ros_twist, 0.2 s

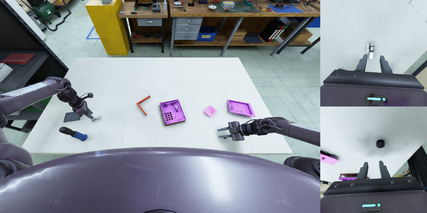R 321 -402 42, 9 58 -81, -99 -1 -11, 32. L 440 482 76, -12 -10 -99, -85 -50 15, 37. Base. Head 0 60. Camera 122 0 753, 50 0 -87, 0 -100 0

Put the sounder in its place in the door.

right_twist: {linear: {x: -0.031, y: -0.050, z: 0.028}, angular: {x: -0.80, y: -0.44, z: 0.94}}
right_gripper: {position: 0.032}
left_twist: {linear: {x: 0.000, y: 0.000, z: 0.000}, angular: {x: 0.00, y: 0.00, z: 0.00}}
left_gripper: {position: 0.037}
cmd_vel: {linear: {x: 0.000, y: 0.000}, angular: {z: 0.00}}
head: {pan: 0.00, tilt: 0.00}
